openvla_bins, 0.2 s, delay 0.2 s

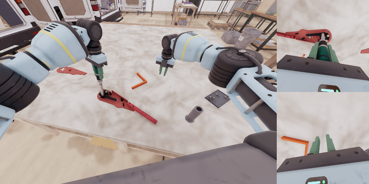R 171 -133 652, 0 65 76, 88 36 -31, 22. L -214 -91 502, -11 73 67, -79 -47 38, 30. Base. Head -10 49. Camera 499, 0 -66 -76

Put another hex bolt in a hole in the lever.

128 128 128 128 128 128 50 123 132 124 135 133 123 0 128 128 128 128 128
